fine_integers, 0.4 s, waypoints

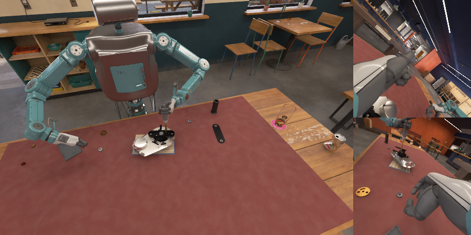R 436 -323 89, -25 25 -93, 55 83 7, 7, tips 18 31 107, 18 63 108, 6 43 74. L 458 92 267, 0 -100 7, -100 0 -4, 0, tips 66 -95 79, 22 -37 71, 5 -35 68. Base. Camera 1103 17 850, -67 21 -71, 29 96 1
43564,-32290,8890,-7999,-26956,-2434,677,1794,3120,10665,1813,6278,10776,577,4316,7436,45767,9169,26722,11393,-11868,12694,0,6568,-9494,7926,2173,-3657,7085,517,-3482,6826,0,0,0

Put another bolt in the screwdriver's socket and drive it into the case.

42321,-39417,6896,-4732,-28260,-845,685,1797,3102,10668,1803,6238,10768,618,4337,7377,45784,9259,26401,11313,-11740,12657,0,6388,-9597,7926,2239,-3844,6586,524,-3794,6228,-5,29,3
